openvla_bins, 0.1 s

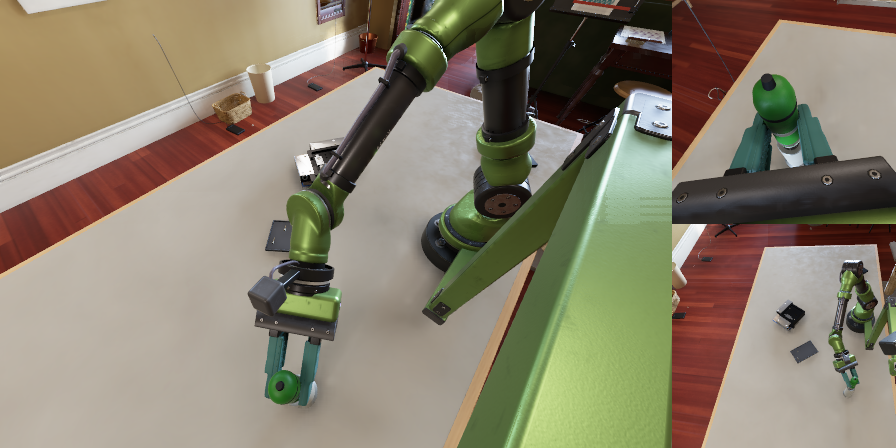R -58 200 297, -14 99 -3, -99 -14 9, 31. Camera 537, 0 -59 -81

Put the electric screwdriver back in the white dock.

128 128 128 128 128 128 0
